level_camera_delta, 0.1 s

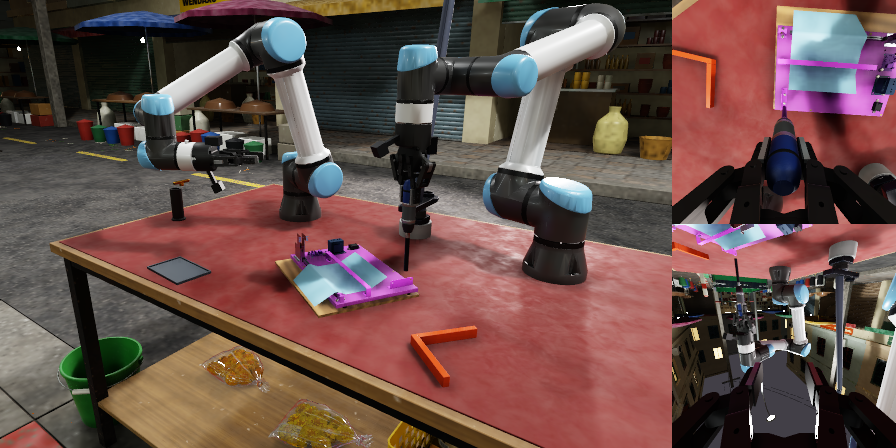R -216 208 1190, 99 0 -11, 11 0 99, 48. L 160 244 970, 0 100 -1, -46 1 89, 29. Camera 482, 0 31 95, 100 0 0

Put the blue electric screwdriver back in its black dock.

R500500500 L500494499500500500471
